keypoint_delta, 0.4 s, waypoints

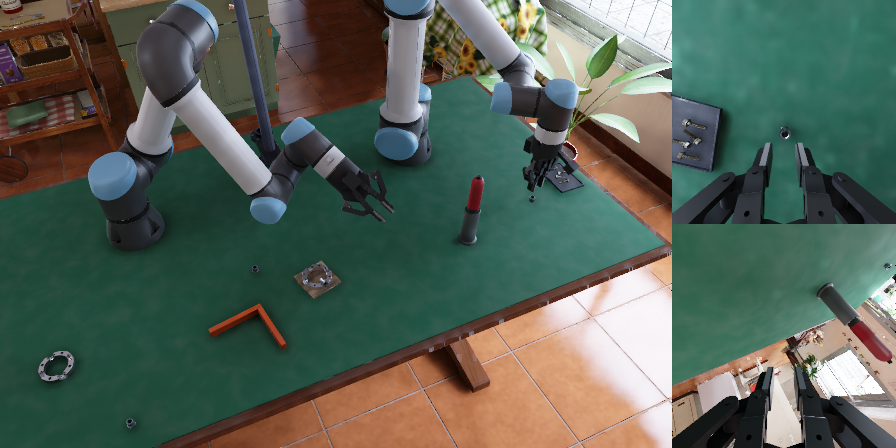R 76 915 962, 72 54 -44, 69 -49 53, 22. L 513 993 1141, 1 100 0, -79 1 -61, 26. Camera 1825, -3 71 71, 100 4 0

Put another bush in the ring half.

R502501501501498500501498501 L500500500
